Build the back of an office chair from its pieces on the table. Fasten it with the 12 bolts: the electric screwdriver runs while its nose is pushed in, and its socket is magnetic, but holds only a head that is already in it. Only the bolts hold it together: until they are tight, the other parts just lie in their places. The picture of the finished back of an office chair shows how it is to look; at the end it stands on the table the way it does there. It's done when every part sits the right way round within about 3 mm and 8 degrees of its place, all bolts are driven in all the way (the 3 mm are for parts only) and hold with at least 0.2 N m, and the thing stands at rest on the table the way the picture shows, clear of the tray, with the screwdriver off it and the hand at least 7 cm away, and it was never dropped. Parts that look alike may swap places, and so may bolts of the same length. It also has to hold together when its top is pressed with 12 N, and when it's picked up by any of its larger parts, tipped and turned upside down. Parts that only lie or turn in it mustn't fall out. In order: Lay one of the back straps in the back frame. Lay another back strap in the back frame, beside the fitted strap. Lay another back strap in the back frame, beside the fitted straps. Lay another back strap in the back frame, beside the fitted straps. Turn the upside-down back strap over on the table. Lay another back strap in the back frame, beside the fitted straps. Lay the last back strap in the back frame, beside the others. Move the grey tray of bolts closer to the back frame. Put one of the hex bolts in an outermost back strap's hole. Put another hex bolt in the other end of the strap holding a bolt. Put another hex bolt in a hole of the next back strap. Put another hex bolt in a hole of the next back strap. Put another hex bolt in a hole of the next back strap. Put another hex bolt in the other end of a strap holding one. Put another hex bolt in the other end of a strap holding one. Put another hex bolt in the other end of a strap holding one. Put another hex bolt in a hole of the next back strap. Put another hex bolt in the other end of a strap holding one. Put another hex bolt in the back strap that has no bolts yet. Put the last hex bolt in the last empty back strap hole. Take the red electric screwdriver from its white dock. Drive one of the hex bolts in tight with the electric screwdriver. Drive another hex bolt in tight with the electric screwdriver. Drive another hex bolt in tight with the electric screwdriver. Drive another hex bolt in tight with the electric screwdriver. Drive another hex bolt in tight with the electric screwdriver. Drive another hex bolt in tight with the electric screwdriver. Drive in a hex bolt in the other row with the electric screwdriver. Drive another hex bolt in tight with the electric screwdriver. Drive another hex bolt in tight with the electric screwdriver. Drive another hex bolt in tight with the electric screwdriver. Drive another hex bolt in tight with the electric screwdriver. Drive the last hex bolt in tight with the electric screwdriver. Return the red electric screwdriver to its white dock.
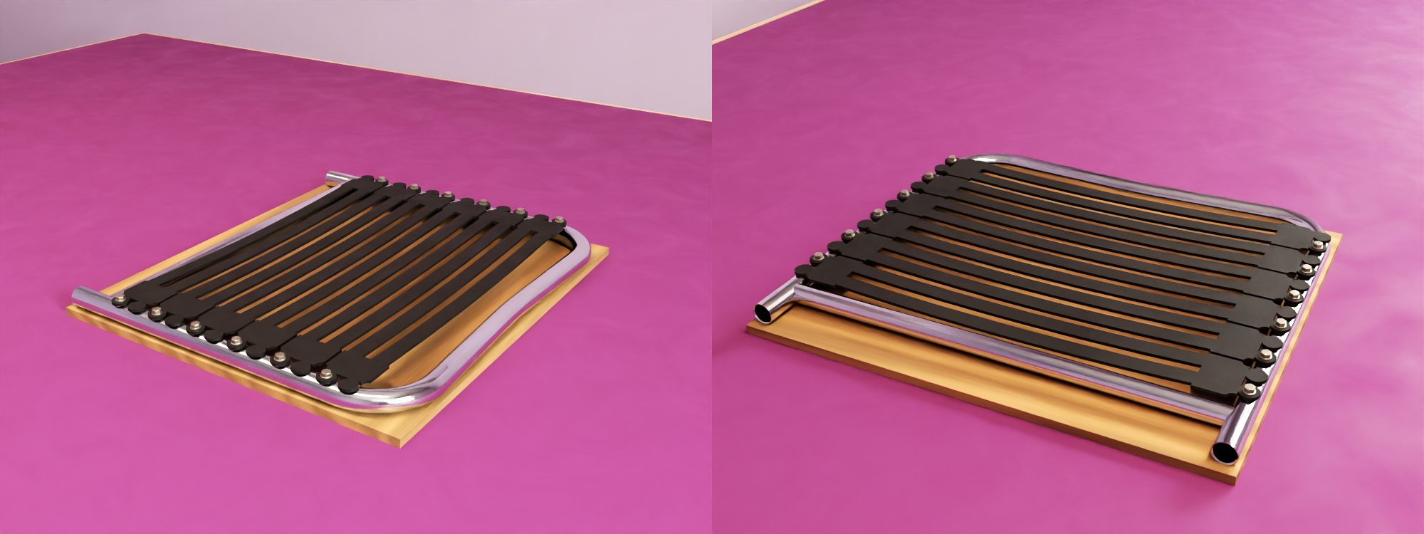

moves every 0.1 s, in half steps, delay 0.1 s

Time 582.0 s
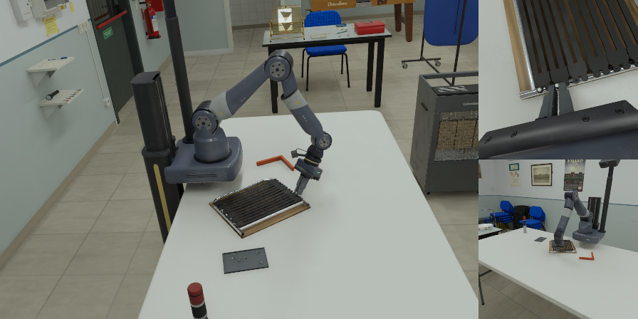C529 R535741608455585474451500587006e525615632

hold
R498500500
hold
hold
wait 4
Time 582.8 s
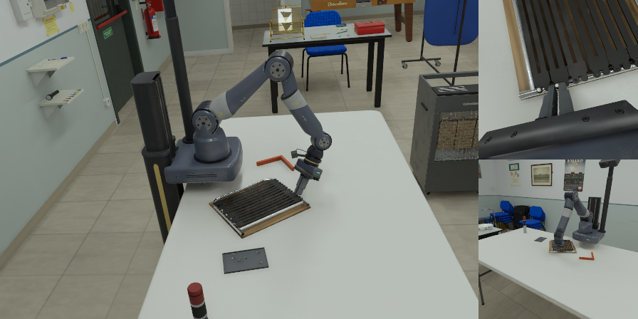C529 R535742609455585474451500587006e525615632

hold
hold
hold
hold
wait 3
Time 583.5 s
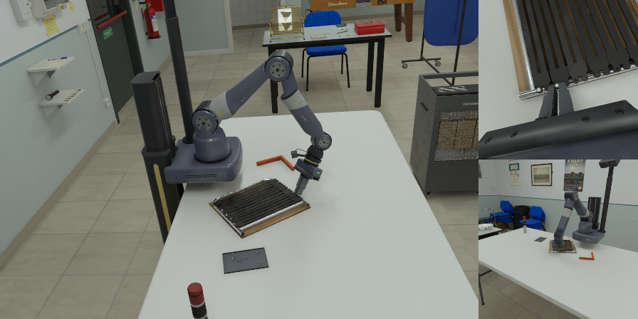C529 R535742609455585474451500587006e525615632

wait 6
R498500498
hold
R498498498
hold
hold
